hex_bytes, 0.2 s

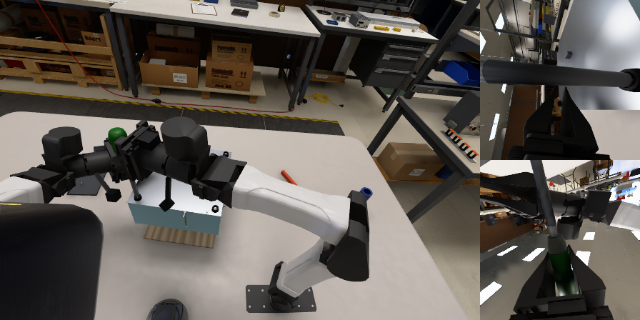R -214 396 368, -92 9 38, -39 1 -92, 29. L -189 502 446, 79 23 57, -20 97 -11, 14. Camera 1497, 9 71 70, 99 -12 0

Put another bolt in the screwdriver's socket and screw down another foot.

7FF80280B808805809BEB800800800800800800CE2
